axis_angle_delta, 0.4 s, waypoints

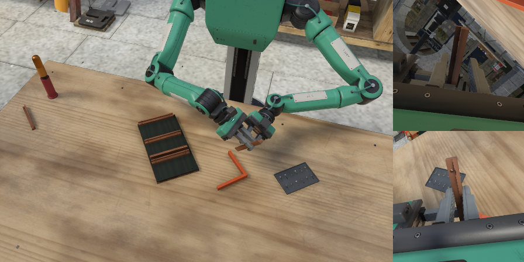R 677 167 198, 19 82 -55, 94 -31 -14, 13. L 650 152 150, 94 -31 -14, 18 82 -54, 31. Base. Camera 1413 192 1122, -61 -19 -77, -30 96 0

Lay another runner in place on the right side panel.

right position: 0.2 -0.4 0.0; rotation: -0.70 -0.51 0.49 1.6; gripper: 0.0
left position: -3.5 1.1 0.4; rotation: 0.32 0.95 -0.01 4.4
base: 0.0 0.0 0.0
